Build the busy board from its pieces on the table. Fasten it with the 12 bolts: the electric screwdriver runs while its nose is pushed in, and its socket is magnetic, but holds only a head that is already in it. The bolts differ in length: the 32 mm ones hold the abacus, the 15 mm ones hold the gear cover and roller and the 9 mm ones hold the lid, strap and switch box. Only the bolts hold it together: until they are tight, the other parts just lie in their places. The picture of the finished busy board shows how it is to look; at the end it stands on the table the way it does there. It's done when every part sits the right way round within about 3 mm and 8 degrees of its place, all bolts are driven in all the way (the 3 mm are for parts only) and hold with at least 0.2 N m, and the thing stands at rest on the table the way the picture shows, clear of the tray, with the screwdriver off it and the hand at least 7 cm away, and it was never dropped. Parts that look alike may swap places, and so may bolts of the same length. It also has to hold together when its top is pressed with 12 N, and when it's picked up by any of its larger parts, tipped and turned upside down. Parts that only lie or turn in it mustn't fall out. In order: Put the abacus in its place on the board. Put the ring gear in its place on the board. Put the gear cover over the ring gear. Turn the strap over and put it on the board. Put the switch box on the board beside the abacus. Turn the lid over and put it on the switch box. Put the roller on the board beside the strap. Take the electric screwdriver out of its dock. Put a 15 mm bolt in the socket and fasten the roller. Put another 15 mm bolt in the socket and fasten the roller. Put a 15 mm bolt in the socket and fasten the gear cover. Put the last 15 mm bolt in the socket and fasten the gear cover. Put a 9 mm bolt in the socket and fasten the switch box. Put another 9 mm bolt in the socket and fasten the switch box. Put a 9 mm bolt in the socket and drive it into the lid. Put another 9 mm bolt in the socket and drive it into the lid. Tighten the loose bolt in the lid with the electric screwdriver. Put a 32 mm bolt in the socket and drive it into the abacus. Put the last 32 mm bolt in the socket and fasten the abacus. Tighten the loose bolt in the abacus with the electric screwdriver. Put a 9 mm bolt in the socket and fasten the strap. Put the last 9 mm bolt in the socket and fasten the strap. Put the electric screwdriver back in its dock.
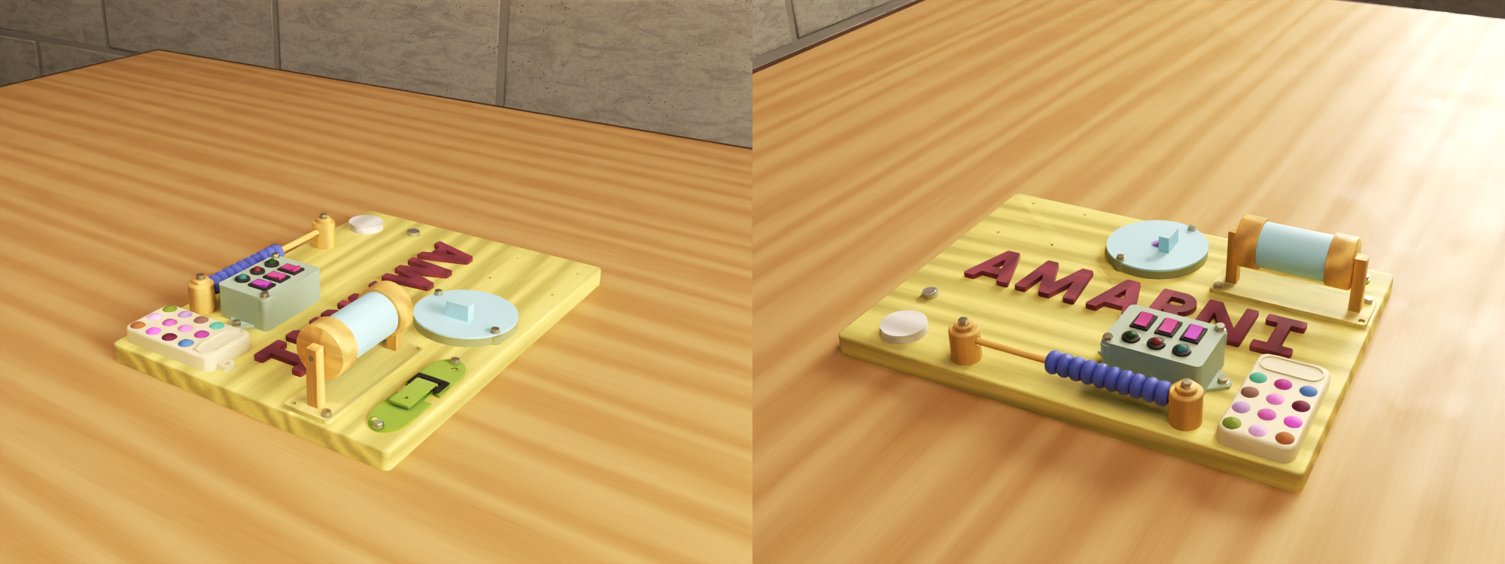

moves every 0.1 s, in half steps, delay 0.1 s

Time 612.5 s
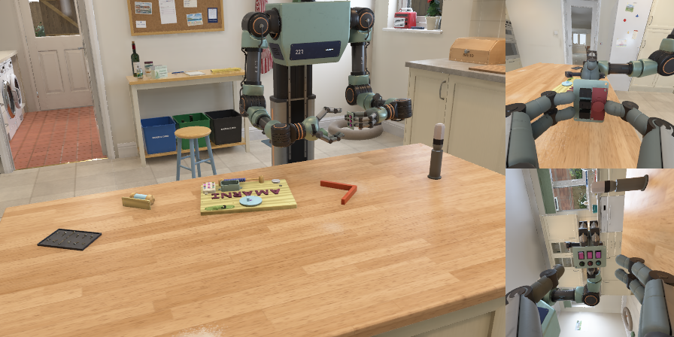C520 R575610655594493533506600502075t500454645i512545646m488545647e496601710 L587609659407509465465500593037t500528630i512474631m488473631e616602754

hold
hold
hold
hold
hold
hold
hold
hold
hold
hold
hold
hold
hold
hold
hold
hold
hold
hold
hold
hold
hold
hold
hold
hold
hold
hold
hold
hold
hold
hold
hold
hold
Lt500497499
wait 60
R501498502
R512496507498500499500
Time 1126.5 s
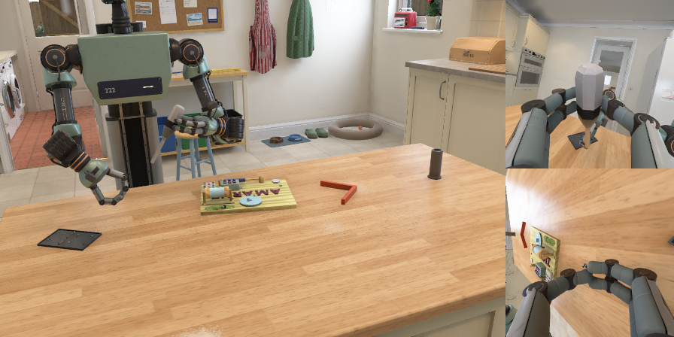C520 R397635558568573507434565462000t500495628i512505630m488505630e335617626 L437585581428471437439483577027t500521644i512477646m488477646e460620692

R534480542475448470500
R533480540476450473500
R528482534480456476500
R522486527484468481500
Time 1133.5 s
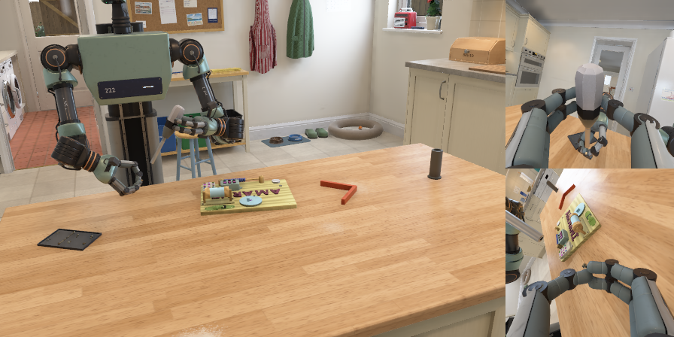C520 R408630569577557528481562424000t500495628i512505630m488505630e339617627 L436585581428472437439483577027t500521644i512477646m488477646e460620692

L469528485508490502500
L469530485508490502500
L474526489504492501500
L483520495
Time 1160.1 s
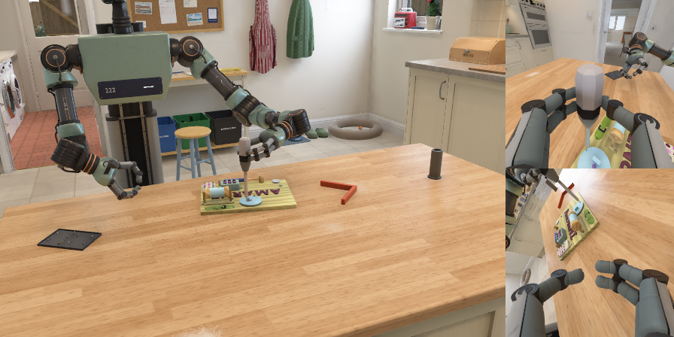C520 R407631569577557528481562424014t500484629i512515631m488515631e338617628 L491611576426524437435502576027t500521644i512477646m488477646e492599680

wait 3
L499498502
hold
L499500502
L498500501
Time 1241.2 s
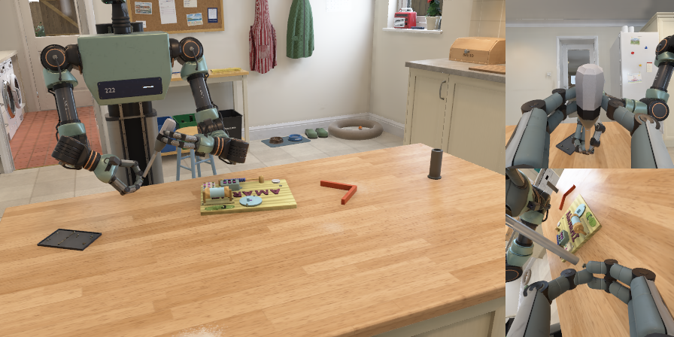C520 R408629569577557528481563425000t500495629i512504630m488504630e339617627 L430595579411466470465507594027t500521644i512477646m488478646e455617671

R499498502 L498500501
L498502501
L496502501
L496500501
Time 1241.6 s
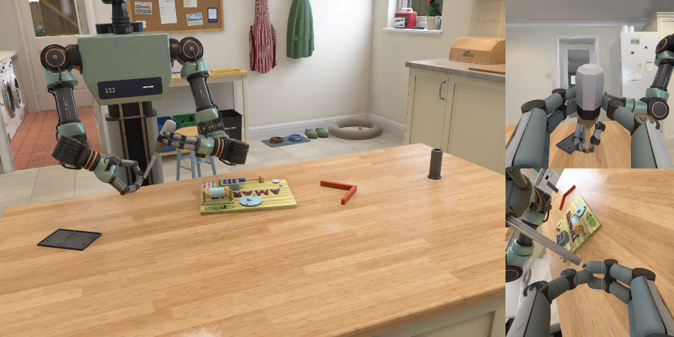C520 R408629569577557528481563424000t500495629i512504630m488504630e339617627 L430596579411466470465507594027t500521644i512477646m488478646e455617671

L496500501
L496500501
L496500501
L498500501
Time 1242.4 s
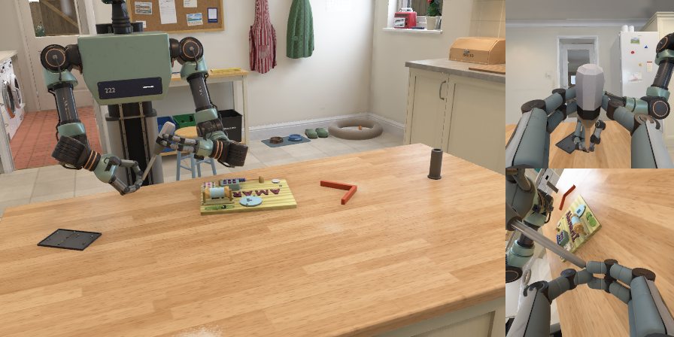C520 R408629569577557528481563425000t500495629i512504630m488504630e339617627 L429597579411466470465507594027t500521644i512477646m488478646e455617670

L496500501
hold
hold
L499496504
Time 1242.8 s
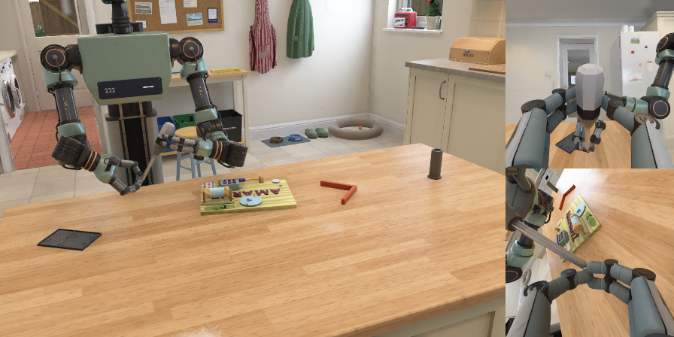C520 R408629569577557528481563425000t500496629i512504630m488504630e339617627 L429597578411466470465508594027t500521644i512477646m488478646e454617670

L501494504
L503490505
L503490503
L501490502
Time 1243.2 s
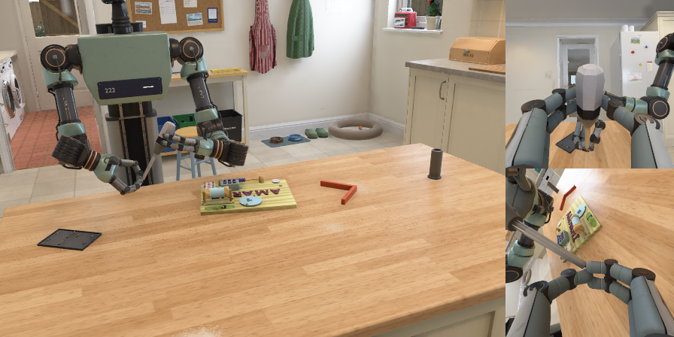C520 R409629569577557528481563424000t500495629i512504630m488504630e339617627 L429597579411466470465507594027t500521644i512477646m488477646e455617670

hold
Rt500502499i500498499m500498499
hold
hold
Rt500502499
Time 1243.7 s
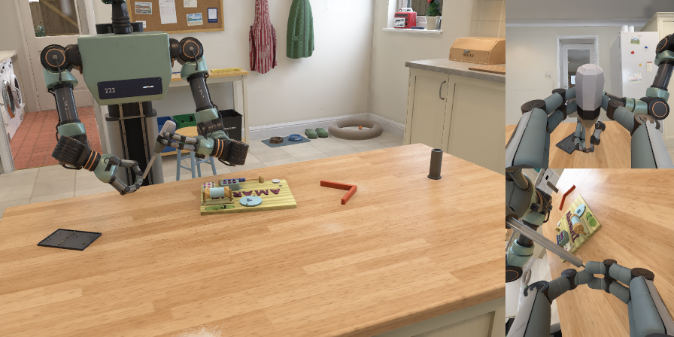C520 R408629569577557528481563425000t500497628i512503630m488504630e339617627 L430596579411466470466507594027t500521644i512477646m488478646e455617670

Rt500503499i500498499m500497499
hold
hold
hold
Ri500498499m500496498
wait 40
R499500502t500501499i500499499m500498499
R498502501t500496500i500505500m500503500 L499496502
R496504501t500489501i500511500m500509500 L505490505
R491508502t500488502i500512501m500511500 L510478509
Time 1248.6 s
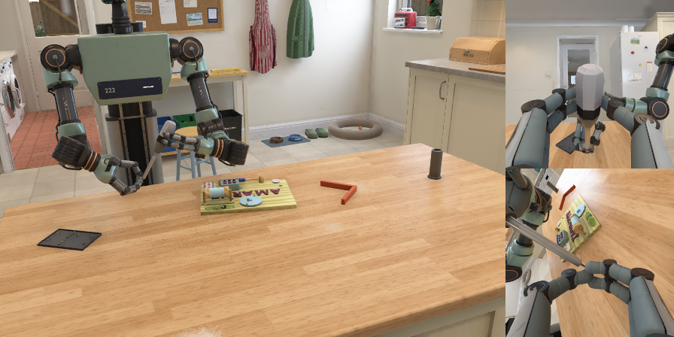C520 R408629569577557528481563424000t500495628i512504630m488505630e339617627 L430596579411466470466507594027t500521644i512477646m488477646e455617670

R491508502t500491501i500509501 L526474519502500494500
L549480534505500489500
L569490545509500484500
L579496552510500480500
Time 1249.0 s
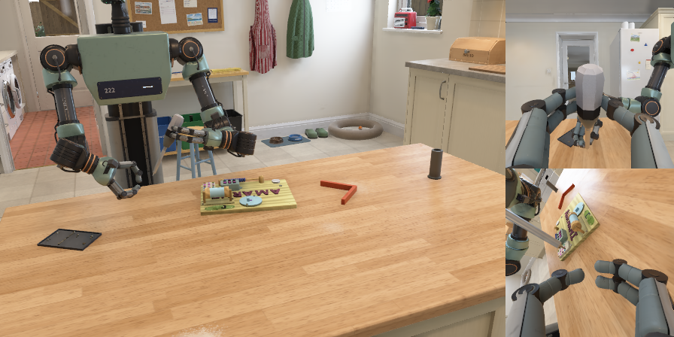C520 R407631569577557528481563425013t500484630i512515631m488515630e338617627 L438592584409472469466507594027t500521644i512477646m488477646e462616674

L581500555510498478500
L576502556510498478500
L576500557510500478500
L576498557510500478500
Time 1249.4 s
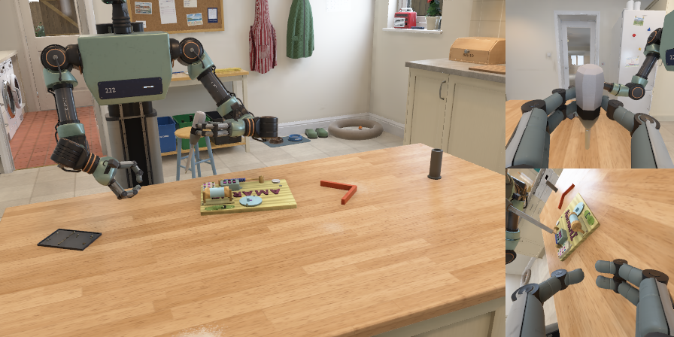C520 R407631569577557528481563425014t500484630i512515631m488515630e338617627 L456594595406491466466505594027t500521644i512477646m488477646e481610687

L574500557510498478500
L574500557510498478500
L572502555510500478500
L575506553512500478500
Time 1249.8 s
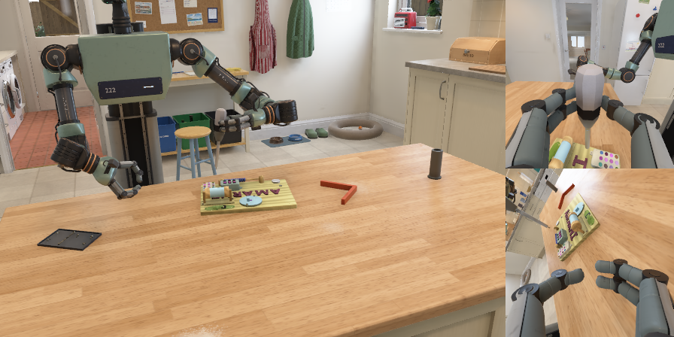C520 R407631569577557528481563424014t500484630i512515631m488515630e338617627 L473595608407509465465503594027t500521644i512477646m488477646e497595700

L563524542509500482500
L541552525505500489500
L517562513503500495500
L501552504
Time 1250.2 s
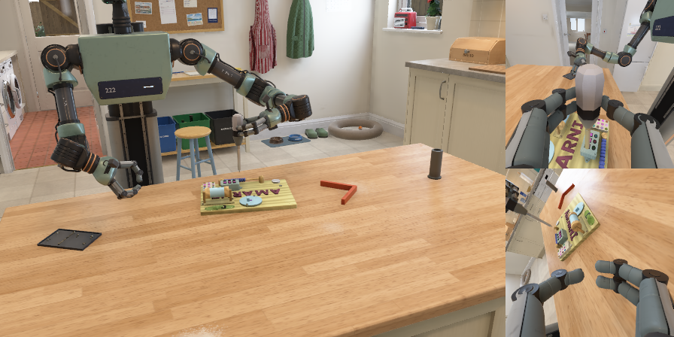C520 R407631569577557528481563424014t500484630i512515631m488515630e338617627 L485603615409522466465501594027t500521644i512477646m488477646e503586705

L496530501
L496510501
hold
hold
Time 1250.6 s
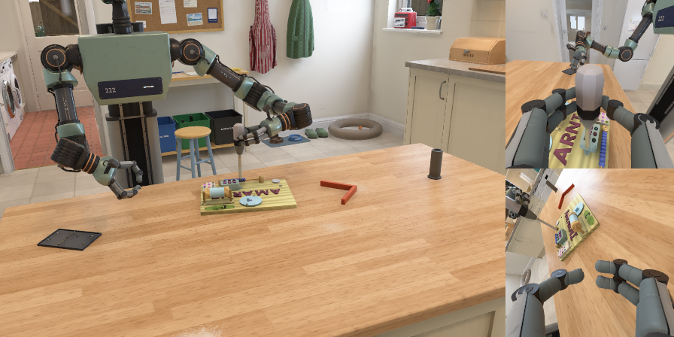C520 R407631569577557528481563424014t500484630i512515631m488515630e338617627 L485610615409522466465501594027t500521644i512477646m488477646e501591704

hold
hold
hold
hold
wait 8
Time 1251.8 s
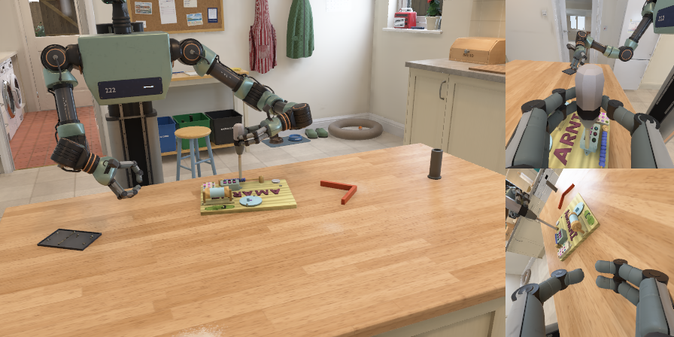C520 R407631569577557528481563424014t500484630i512515631m488515630e338617627 L485610615409522466465501594027t500521644i512477646m488477646e501591704

hold
hold
hold
hold
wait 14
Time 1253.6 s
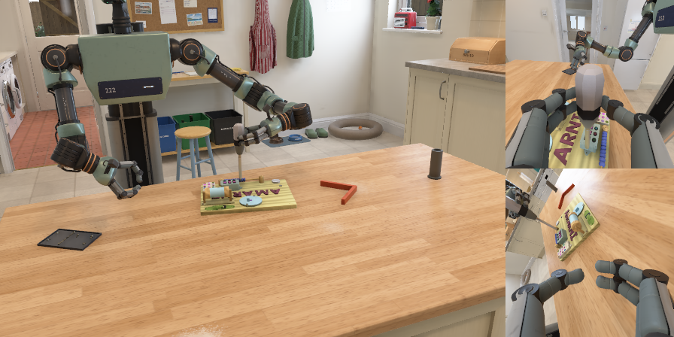C520 R407631569577557528481563424014t500484630i512515631m488515630e338617627 L485610615409522466465501594027t500521644i512477646m488477646e501591704

hold
hold
hold
hold
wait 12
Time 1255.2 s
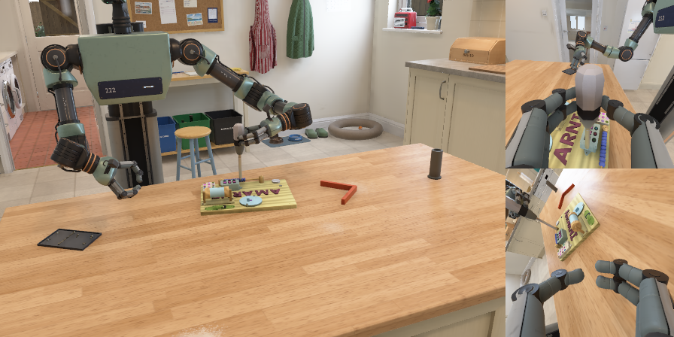C520 R407631569577557528481563424014t500484630i512515631m488515630e338617627 L485610615409522466465501594027t500521644i512477646m488477646e501591704

hold
hold
hold
hold
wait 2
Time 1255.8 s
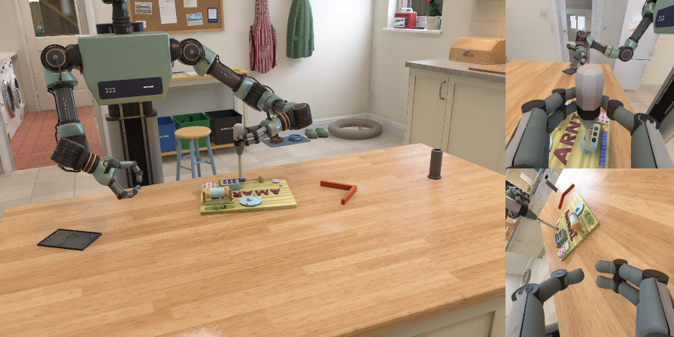C520 R407631569577557528481563424014t500484630i512515631m488515630e338617627 L485610615409522466465501594027t500521644i512477646m488477646e501591704

hold
hold
hold
hold
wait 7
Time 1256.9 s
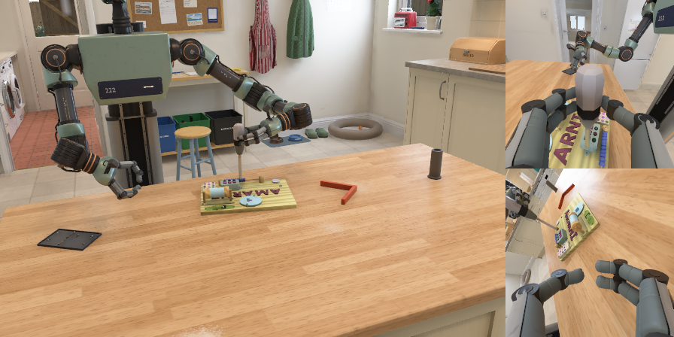C520 R407631569577557528481563424014t500484630i512515631m488515630e338617627 L485610615409522466465501594027t500521644i512477646m488477646e501591704

hold
hold
hold
hold
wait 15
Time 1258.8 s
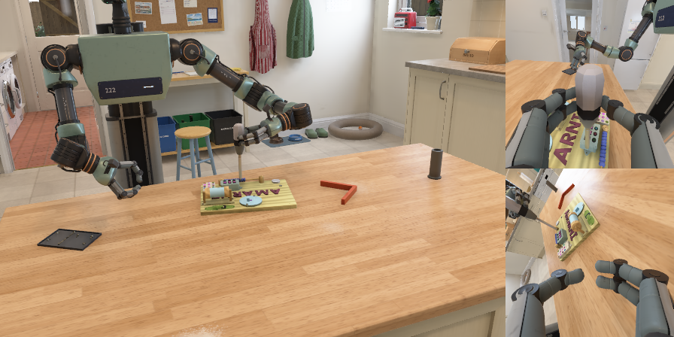C520 R407631569577557528481563424014t500484630i512515631m488515630e338617627 L485610615409522466465501594027t500521644i512477646m488477646e501591704

hold
hold
hold
hold
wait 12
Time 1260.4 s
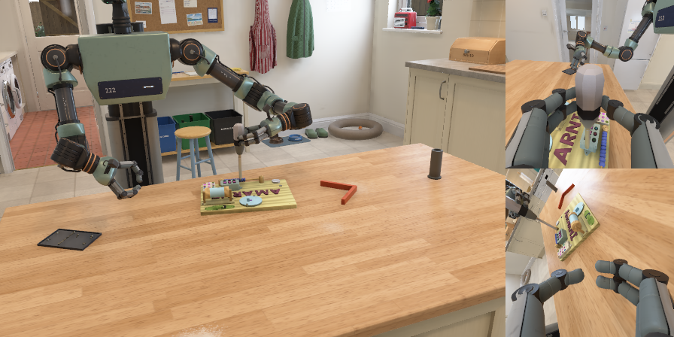C520 R407631569577557528481563424014t500484630i512515631m488515630e338617627 L485610615409522466465501594027t500521644i512477646m488477646e501591704

hold
hold
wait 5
L499504502
L501514502
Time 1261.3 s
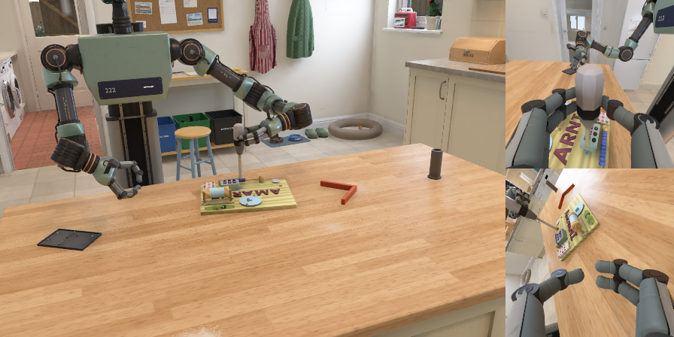C520 R407631569577557528481563424014t500484630i512515631m488515630e338617627 L485610615409522466465501594027t500521644i512477646m488477646e501591704

L499516502
L495512503
L493508502
hold
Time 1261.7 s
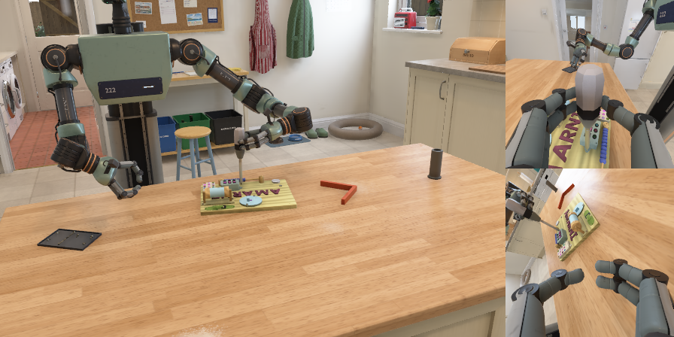C520 R407631569577557528481563424014t500484630i512515631m488515630e338617627 L486614615409522466465501594027t500521644i512477646m488477646e499592703

hold
hold
hold
hold
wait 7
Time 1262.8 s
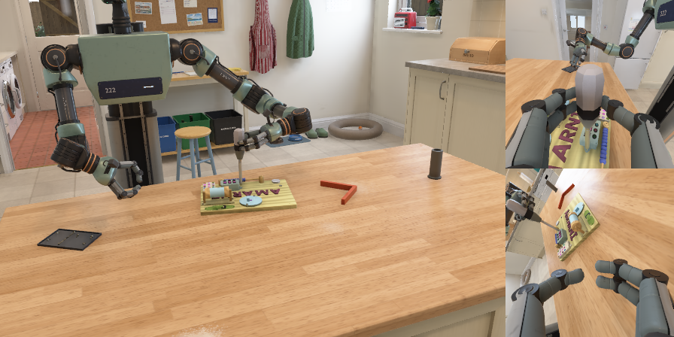C520 R407631569577557528481563424014t500484630i512515631m488515630e338617627 L485614615409522466465501594027t500521644i512477646m488477646e499593703

hold
hold
hold
hold
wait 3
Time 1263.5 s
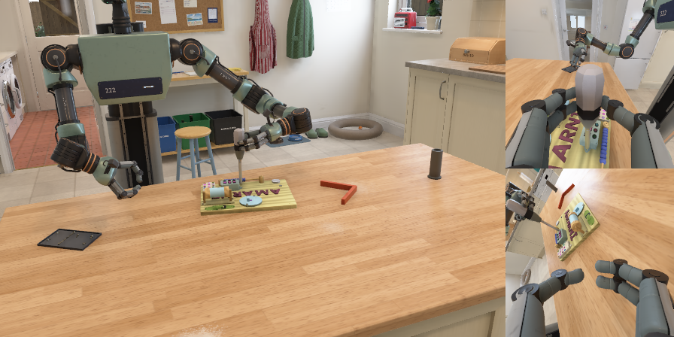C520 R407631569577557528481563424014t500484630i512515631m488515630e338617627 L485614615409522466465501594027t500521644i512477646m488477646e499593703

hold
hold
hold
hold
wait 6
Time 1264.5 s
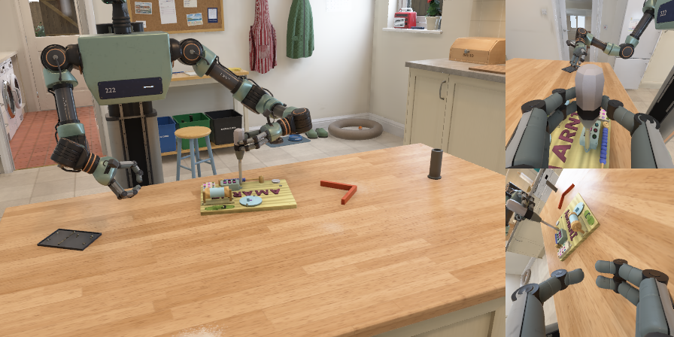C520 R407631569577557528481563424014t500484630i512515631m488515630e338617627 L485614615409522466465501594027t500521644i512477646m488477646e499593703

hold
hold
hold
hold
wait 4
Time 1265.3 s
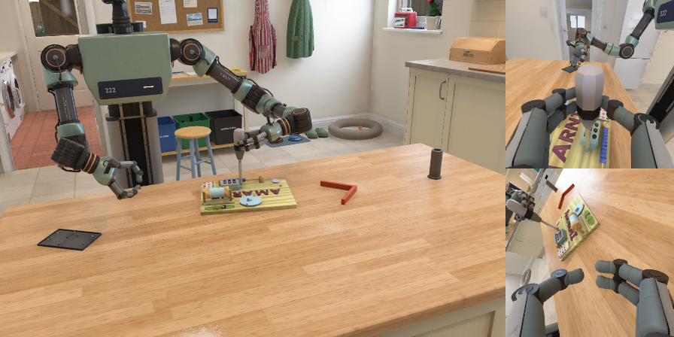C520 R407631569577557528481563424014t500484630i512515631m488515630e338617627 L485614615409522466465501594027t500521644i512477646m488477646e499593703

hold
hold
hold
hold
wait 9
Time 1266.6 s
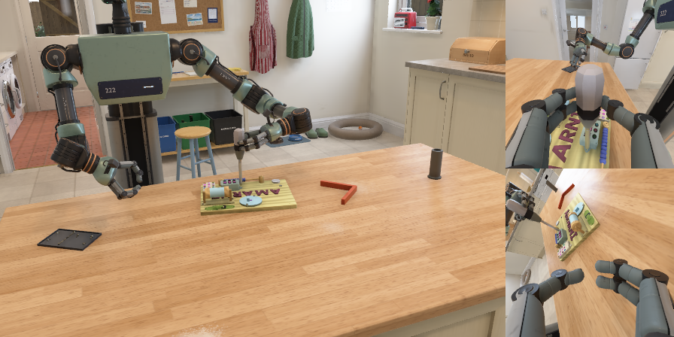C520 R407631569577557528481563424014t500484630i512515631m488515630e338617627 L485614615409522466465501594027t500521644i512477646m488477646e499593703

hold
hold
hold
hold
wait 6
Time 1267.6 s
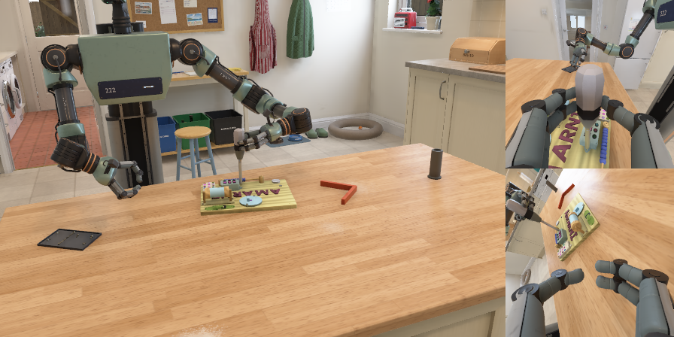C520 R407631569577557528481563424014t500484630i512515631m488515630e338617627 L485614615409522466465501594027t500521644i512477646m488477646e499593703

hold
hold
hold
hold
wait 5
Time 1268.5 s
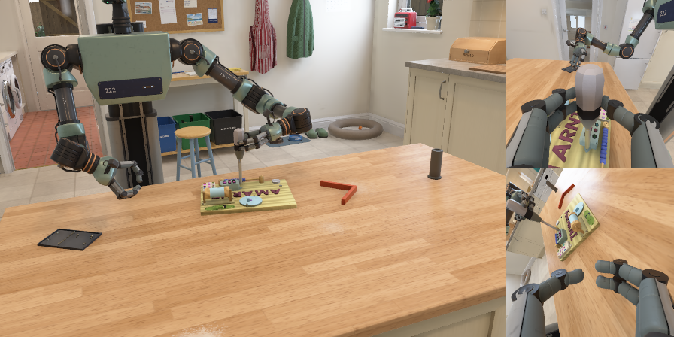C520 R407631569577557528481563424014t500484630i512515631m488515630e338617627 L485614615409522466465501594027t500521644i512477646m488477646e499593703

hold
hold
hold
hold
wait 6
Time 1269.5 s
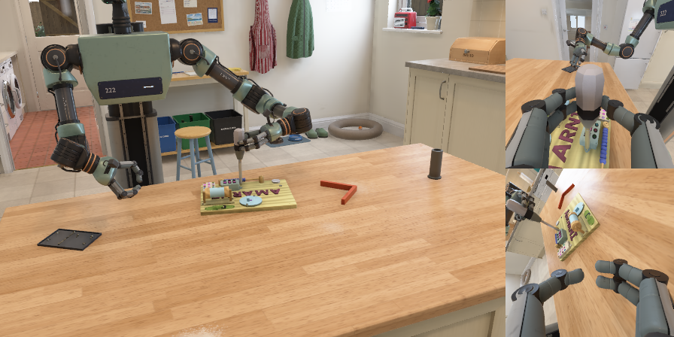C520 R407631569577557528481563424014t500484630i512515631m488515630e338617627 L485614615409522466465501594027t500521644i512477646m488477646e499593703

hold
hold
hold
hold
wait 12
